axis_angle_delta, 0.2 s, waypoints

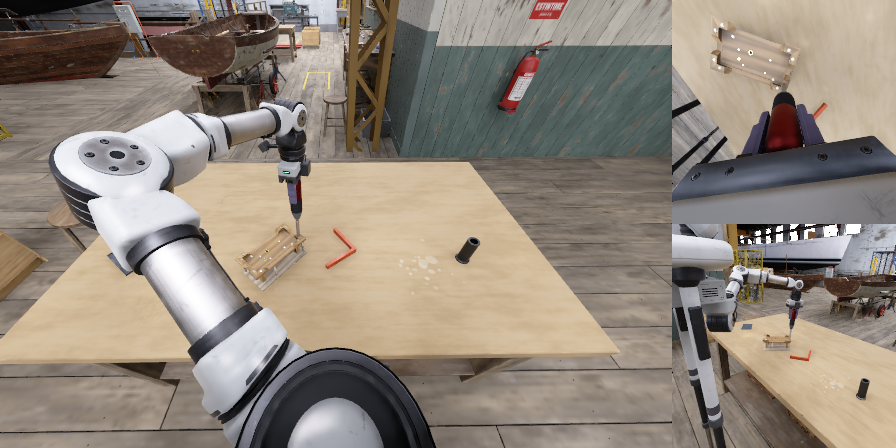R 775 121 257, -7 6 -100, 99 -14 -8, 36. Base. Head 0 46. Camera 251 0 678, 69 0 -72, 0 -100 0

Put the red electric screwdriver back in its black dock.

position: 1.1 -0.9 -0.3; rotation: 0.62 0.79 0.00 4.4; gripper: 0.0
base: 0.0 0.0 0.0
